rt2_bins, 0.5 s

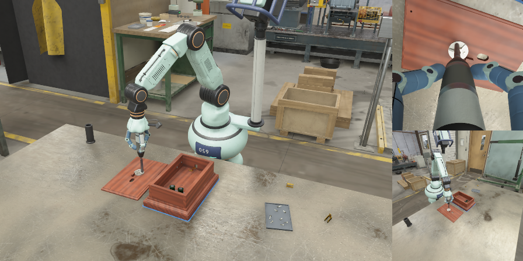R 425 -172 143, 0 0 -100, 97 -23 0, 29, tips 0 -24 145, 21 13 145, -16 9 144. Base. Camera 1561 565 907, -82 -34 -45, -39 92 2

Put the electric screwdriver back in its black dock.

0 128 129 131 129 128 137 230 128 128 128 129 127 129 128 128 128 128 128 128
